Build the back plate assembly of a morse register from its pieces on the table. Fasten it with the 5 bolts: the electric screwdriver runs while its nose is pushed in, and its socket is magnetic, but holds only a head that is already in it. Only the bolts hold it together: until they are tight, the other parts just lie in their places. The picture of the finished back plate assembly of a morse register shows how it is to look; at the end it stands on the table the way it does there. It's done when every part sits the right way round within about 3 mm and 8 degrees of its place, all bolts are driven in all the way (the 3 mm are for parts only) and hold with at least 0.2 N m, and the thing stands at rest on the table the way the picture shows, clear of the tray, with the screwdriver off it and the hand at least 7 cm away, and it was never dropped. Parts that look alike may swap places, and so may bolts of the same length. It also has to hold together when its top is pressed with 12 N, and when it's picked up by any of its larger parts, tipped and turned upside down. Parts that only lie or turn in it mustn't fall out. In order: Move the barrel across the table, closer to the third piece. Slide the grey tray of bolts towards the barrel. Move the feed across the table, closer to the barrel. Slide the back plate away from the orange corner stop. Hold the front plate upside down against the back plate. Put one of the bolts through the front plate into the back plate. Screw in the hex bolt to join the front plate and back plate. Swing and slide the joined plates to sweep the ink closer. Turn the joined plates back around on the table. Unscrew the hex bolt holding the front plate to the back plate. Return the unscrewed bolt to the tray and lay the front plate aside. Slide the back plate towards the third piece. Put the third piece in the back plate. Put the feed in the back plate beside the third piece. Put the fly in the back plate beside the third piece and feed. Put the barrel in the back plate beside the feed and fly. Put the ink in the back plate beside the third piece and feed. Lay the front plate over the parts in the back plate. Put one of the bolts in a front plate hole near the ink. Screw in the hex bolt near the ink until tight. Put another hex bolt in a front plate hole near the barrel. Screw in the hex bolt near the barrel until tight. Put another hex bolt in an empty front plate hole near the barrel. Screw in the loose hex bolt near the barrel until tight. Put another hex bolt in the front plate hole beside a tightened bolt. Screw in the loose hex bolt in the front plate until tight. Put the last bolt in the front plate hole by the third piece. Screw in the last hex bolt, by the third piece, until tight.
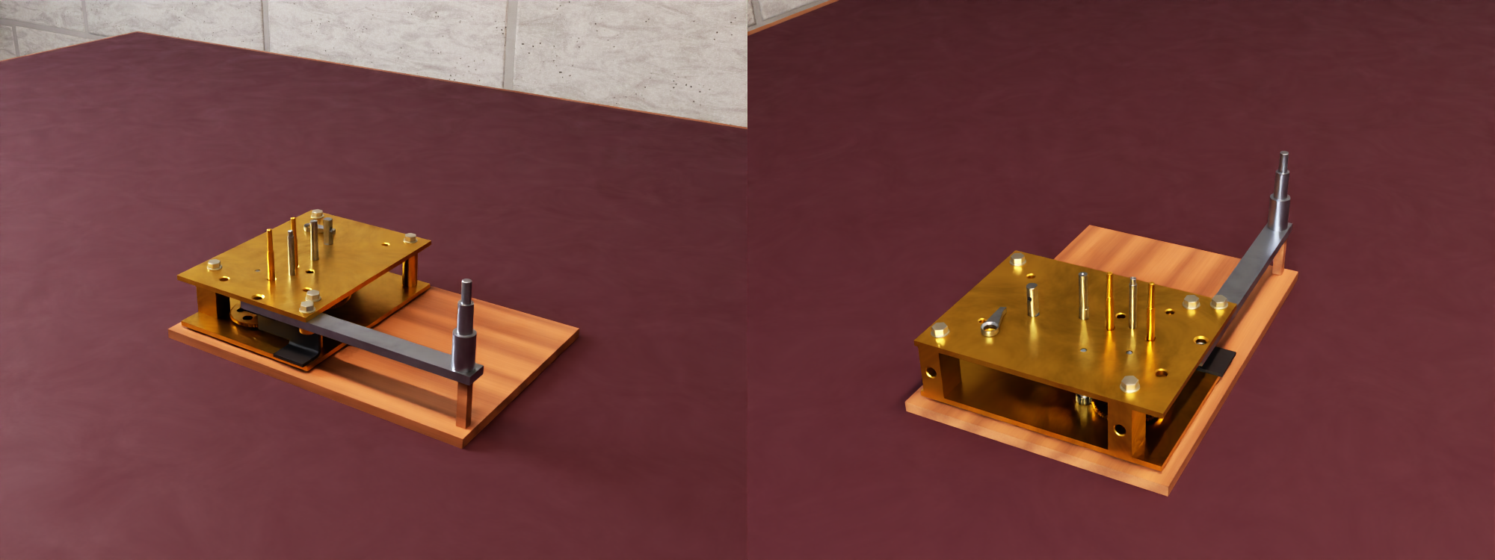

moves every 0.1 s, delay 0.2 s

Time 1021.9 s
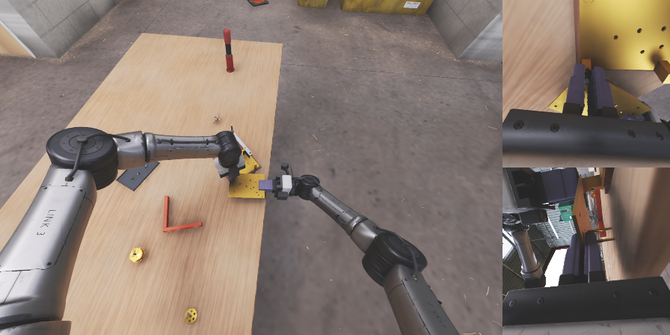C560 R505666327400501503501600501003e582627260 L479665337500600501584500554008e415581302 E508560

L501499500500441499500
L501499500500441500500
L501499500500441500500e500501500
L501499500500442499500
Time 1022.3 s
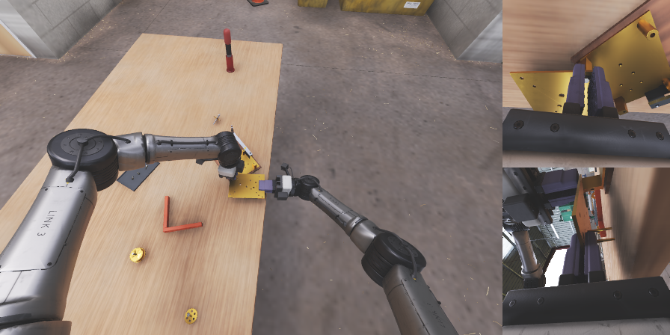C560 R505665327400500503500600501003e581626260 L479664336500600501513499599008e415581301 E508560

L501499500500441499500e500501500
L501499500500441500500
L501499501500441500500
L501499501500441499500e499502500
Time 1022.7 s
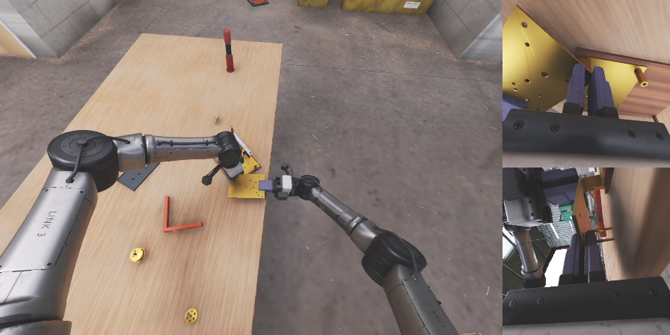C560 R505665327400500503500600501003e582626260 L480664336499600500433499574008e415582301 E508560

L500499501500441499500
L500499501500441500500
L500500501500441500500e500501500
L500500501500442500500
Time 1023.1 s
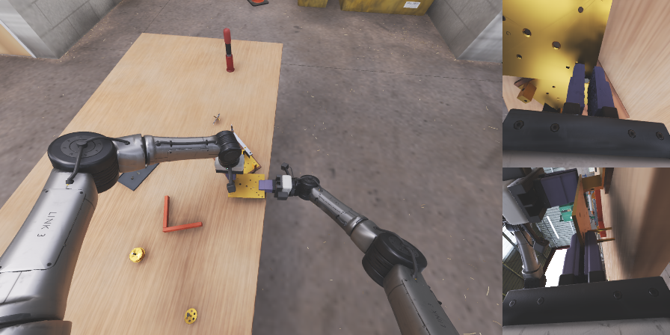C560 R505665327400500503500600501003e582626260 L480664337499600499400499496008e414583301 E508560

L500499501501442500500
L500499501501441500500e499503499
L500499501500441500515
L500499501500456500503
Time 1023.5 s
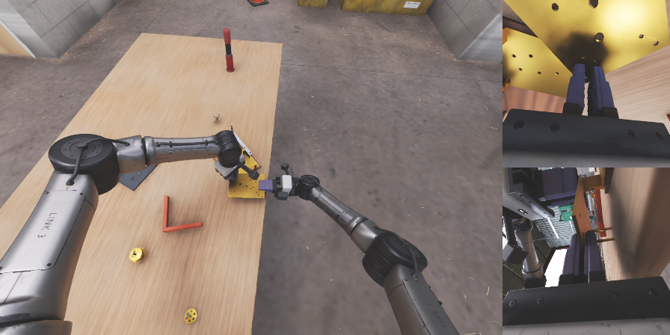C560 R505665327400500503500600501003e582626260 L480664337500600500438499421008e414584301 E508560

L500499500500479500500
hold
hold
hold
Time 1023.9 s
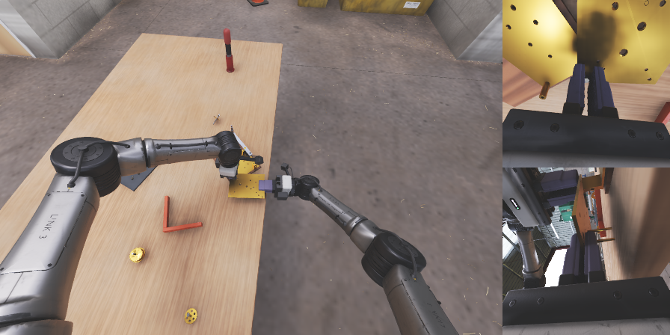C560 R505665327400500503500600501003e581626260 L480664337500600499485499401008e414586300 E508560

hold
hold
hold
hold
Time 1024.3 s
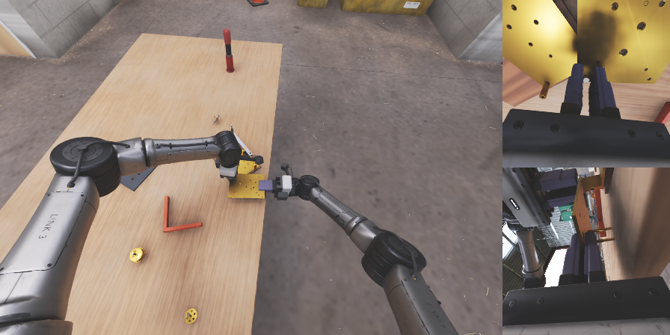C560 R505665327400500503500600501003e581626260 L480664337500600499485499401011e414586300 E508560

hold
hold
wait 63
L500500500500505500500
L500500500500524500500e501496501
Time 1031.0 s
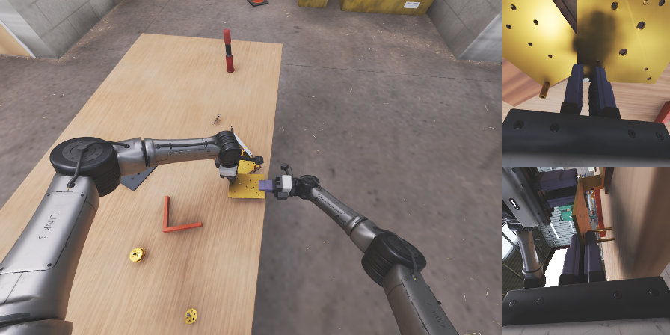C560 R505665327400500503500600501003e581626260 L480664337500600499485499401011e414586300 E508560

L500500500500544500500
L500499501500553500500
L500499501500554500500e501495501
L500500500500554500500
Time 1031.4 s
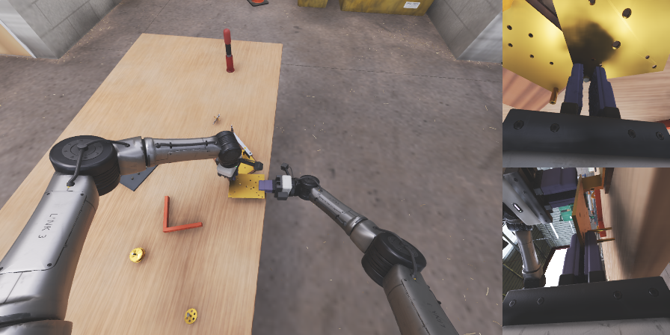C560 R505665327400500503500600501003e581626260 L480664337500600499453499412011e414585300 E508560

L500500500500555500500
L500501500500555500500e501497501
L500501500500554500500
L500500500500554500500
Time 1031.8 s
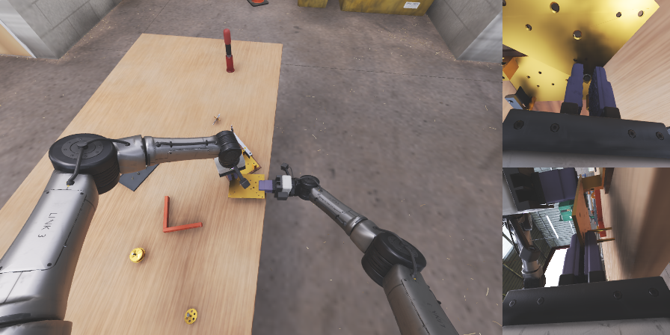C560 R505665327400500503500600501003e581626260 L480664337499600500404499473011e414584301 E508560

L500499500500554500500e501496501
L500500500500554500500
L500500501500555500500
L500500500500555500500e502497501
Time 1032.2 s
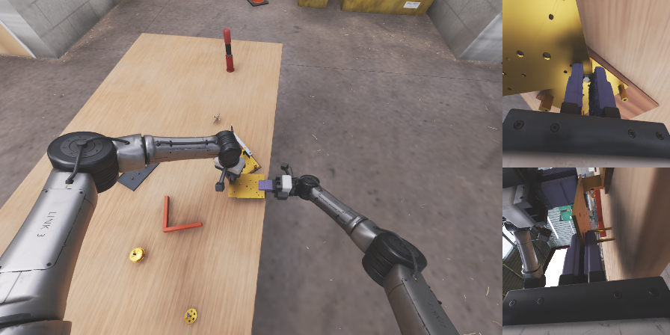C560 R505665327400500503500600501003e582626260 L480664336499600500414500550011e415582301 E508560

L500500500500554500500
L501500500500554500500
L500500499500554500500e501498501
L500500499500554500500
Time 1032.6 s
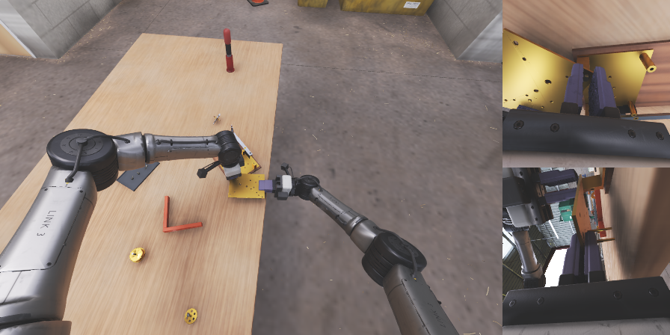C560 R505665327400500503500600501003e582626260 L479664336500600500477500597011e415581301 E508560

L499500500500555500500
L499500501500555500500e501497501
L500500501500554500500
L501500500500554500500
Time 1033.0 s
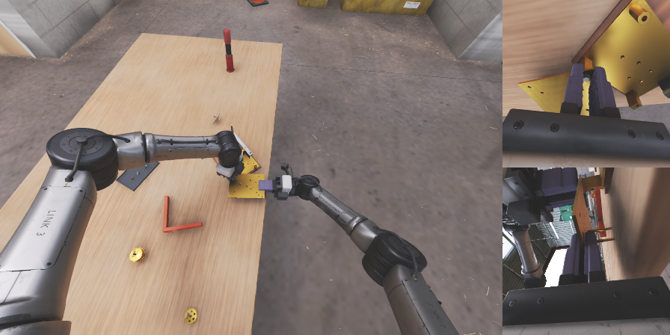C560 R505665327400500503500600501003e582626260 L479664336500600500554500584011e415581301 E508560

L500500500500554500500e501498500
L500500500500554500500
L500500501500555500500
L500501500500555500500e501498501
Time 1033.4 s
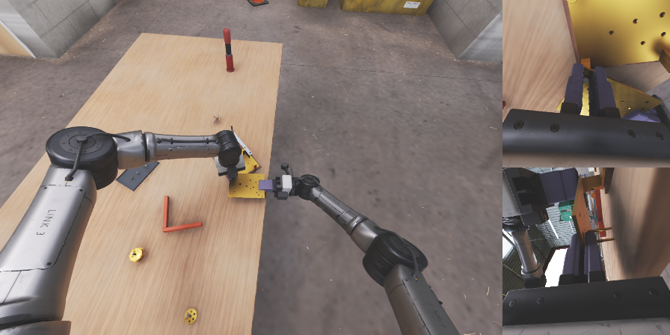C560 R505665327400500503501600501003e582626260 L479664337500600500598500519011e416580302 E508560

L500500500500549499497
L501499500500530499500
L500500500500510500500
hold
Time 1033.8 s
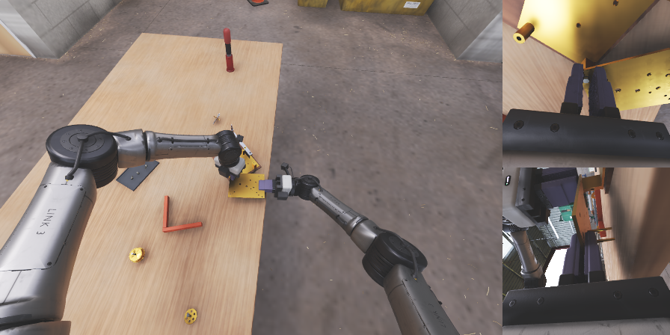C560 R505665327400500503500600501003e582626260 L479663337500600500583499445011e416579302 E508560

hold
L500500500500500500497
hold
hold
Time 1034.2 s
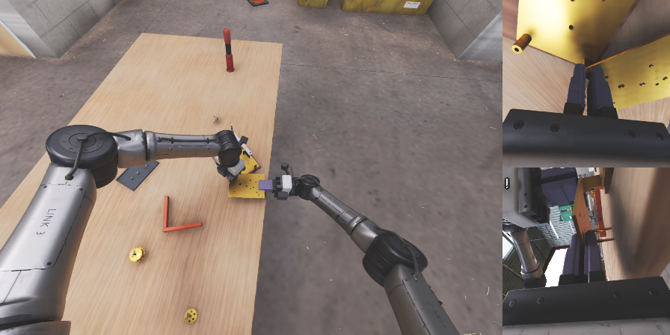C560 R505665327400500503500600501003e582626260 L479663337500600500578499437007e416579302 E508560

L500500500500494500500
L500500500500473500500
L500500500500452500500e500499500
L500500500500443500500
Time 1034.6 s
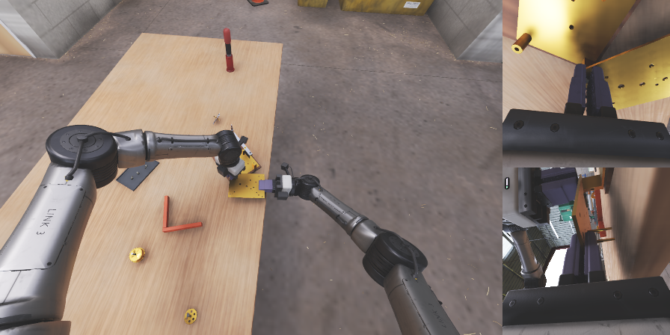C560 R505665327400500503500600501003e582626260 L479663337500600500580499440006e416579302 E508560

L500500499500442500500
L500500499500441500500e499501500
L500500499500441500500
L501500499500441500500
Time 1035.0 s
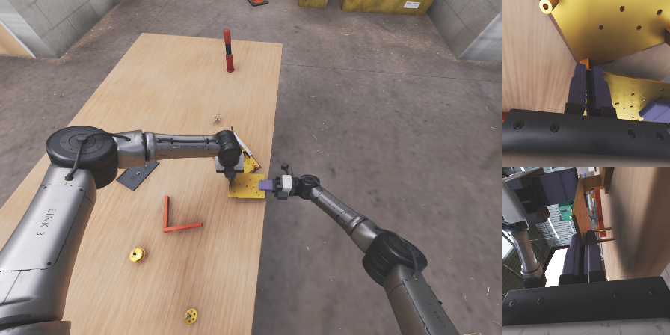C560 R505665327400500503500600501003e582626260 L479663337500600500599500512006e415580302 E508560

L501500500500441500500e500501499
L501500500500441500500
L501500500500441499500e500500500
L501500500500441499500
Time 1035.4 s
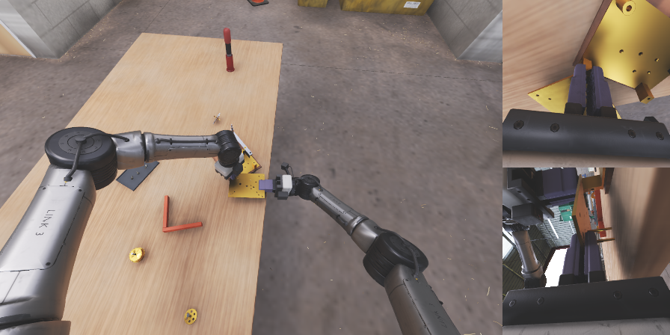C560 R505665327400500503500600501003e582626260 L479663337500600501554500584006e415580302 E508560

L501500500500441500500
L501499500500441500500e500502500
L501499500500441499500
L501499501500441499500e499501500
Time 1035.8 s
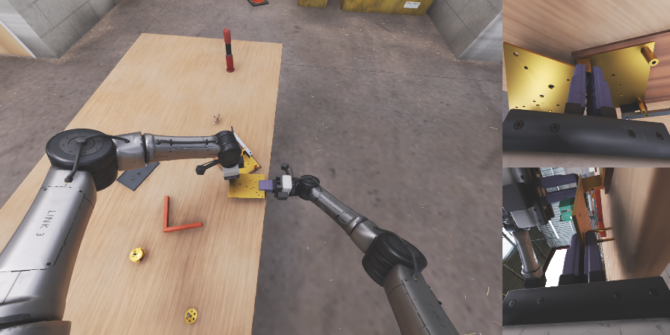C560 R505665327400500503500600501003e582626260 L479664336499600500471499596006e415581301 E508560

L501499501500441500500
L501499501500441500500
L501499501501441500500e499502499
L501499501501441500500
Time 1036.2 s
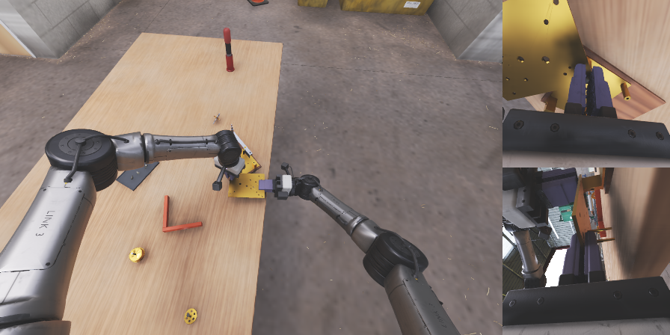C560 R505664327400500503500600501003e582626260 L480663336499600499408499539006e415581301 E508560

L501500502500441500500e500501499
L500500502500441499500
L500500502501441500500
L500500501501441500500e499502499
